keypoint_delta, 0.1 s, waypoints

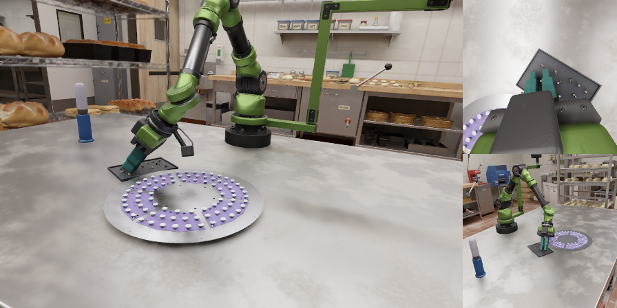R -234 242 632, -60 80 8, 13 -1 99, 13. Camera 263, 2 30 95, 100 -5 0

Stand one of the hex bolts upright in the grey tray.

R499500500503501504501501496
